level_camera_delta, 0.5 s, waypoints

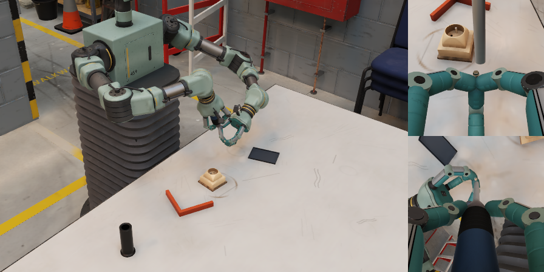R 62 981 1545, 26 89 38, -97 22 15, 24, tips 0 -20 145, 17 10 145, -17 10 145. L 101 1114 1597, -55 47 -68, -82 -44 36, 0, tips 0 8 133, 6 -4 133, -7 -3 132. Base. Camera 1204, 1 56 83, 100 -2 0

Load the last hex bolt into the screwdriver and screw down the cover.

R500499500500500500485t499517491i474488483m527484482 L496488502t500496498i496506496m505502497 B500500500
